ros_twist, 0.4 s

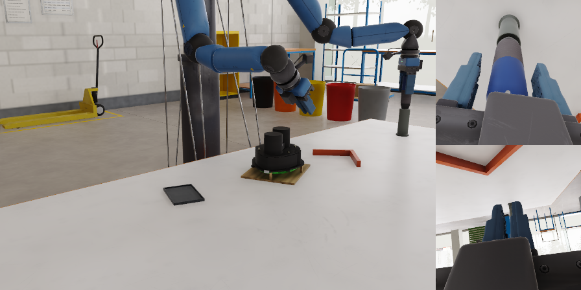R 480 -35 172, -1 71 -70, -100 -1 1, 11. L 497 532 181, 0 0 -100, 71 -71 0, 64. Base. Camera 1280 -1046 389, -75 61 -25, 63 77 -1

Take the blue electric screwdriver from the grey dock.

right_twist: {linear: {x: 0.000, y: 0.000, z: 0.000}, angular: {x: 0.00, y: 0.00, z: 0.00}}
right_gripper: {position: 0.011}
left_twist: {linear: {x: 0.000, y: 0.000, z: -0.001}, angular: {x: 0.00, y: 0.00, z: 0.00}}
left_gripper: {position: 0.014}
cmd_vel: {linear: {x: 0.000, y: 0.000}, angular: {z: 0.000}}
